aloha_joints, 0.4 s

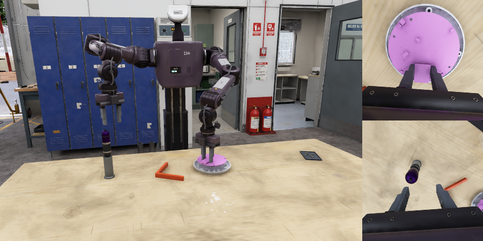R joints 113 55 -122 82 -78 15 83, 529 -387 1019, 0 1 -100, -55 84 0, 57. L joints 70 3 -93 44 -73 -10 76, 558 34 814, 0 0 -100, 82 58 0, 32. Torso joints 786. Base. Camera 1615 -292 1273, -95 18 -24, 19 98 -2
[1.230, 0.050, -1.629, 0.775, -1.269, -0.183, 1.324, 0.29, 1.976, 0.951, -2.132, 1.437, -1.369, 0.258, 1.440, 0.52, 0.786, 0.000, 0.000, 0.000]

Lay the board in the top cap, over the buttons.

[1.227, 0.051, -1.630, 0.774, -1.267, -0.184, 1.323, 0.20, 1.996, 0.955, -2.179, 1.371, -1.368, 0.286, 1.415, 0.55, 0.786, 0.000, 0.000, 0.000]
